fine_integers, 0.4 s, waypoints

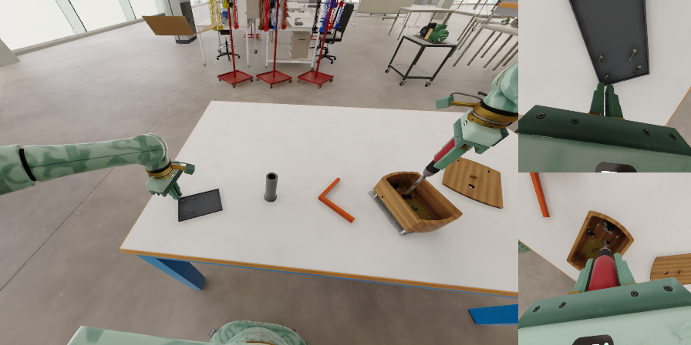R 565 -456 971, 2 1 -100, 87 -50 1, 35. L 494 328 797, 0 0 -100, -99 12 0, 5. Base. Head 6 48. Camera 175 8 1298, 67 6 -74, 10 -100 0
56531,-45613,97143,-27149,-15763,-312,3479,49439,32770,79743,-20791,23498,33,469,0,0,0,960,8329

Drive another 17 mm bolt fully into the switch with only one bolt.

56488,-45626,96489,-27140,-15702,-278,2494,49472,32742,79713,-20791,23502,44,734,43,38,3,960,8329
